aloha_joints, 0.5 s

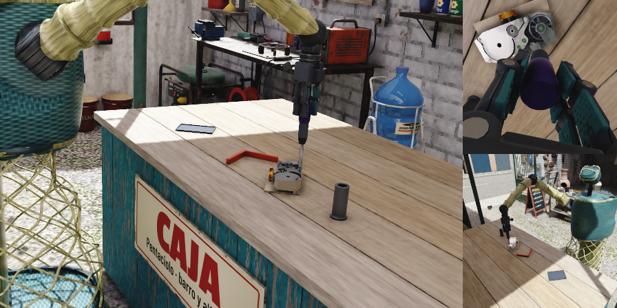R joints 135 33 22 88 -46 -61 83, 822 -373 228, 0 0 -100, 89 46 0, 35. Torso joints 589. Base. Camera -15 -1999 643, 33 89 -30, 94 -33 6
[2.361, 0.580, 0.389, 1.538, -0.801, -1.071, 1.446, 0.31, 0.589, 0.000, 0.000, 0.000]

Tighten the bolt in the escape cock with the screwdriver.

[2.359, 0.581, 0.386, 1.543, -0.804, -1.062, 1.448, 0.22, 0.588, 0.000, 0.000, 0.000]
